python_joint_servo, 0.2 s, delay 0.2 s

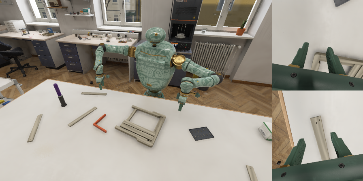R joints 121 67 -126 109 -113 85 -102, 464 -368 97, 0 0 -100, 89 46 0, 58. L joints 60 79 -44 121 126 -120 -7, 409 391 153, 1 0 -100, 100 6 1, 41. Torso joints 247. Base. Camera 1193 487 823, -69 -43 -58, -53 85 0
right.servo_j([2.121, 1.166, -2.193, 1.905, -1.972, 1.476, -1.785])
right.gripper.move(0.058)
left.servo_j([1.039, 1.386, -0.772, 2.111, 2.208, -2.090, -0.124])
left.gripper.move(0.041)
torso.move(0.247)
base.move(0.000, 0.000, 0.000)

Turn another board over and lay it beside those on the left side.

right.servo_j([2.090, 1.159, -2.193, 1.882, -1.971, 1.445, -1.785])
left.servo_j([1.040, 1.385, -0.772, 2.111, 2.208, -2.091, -0.123])
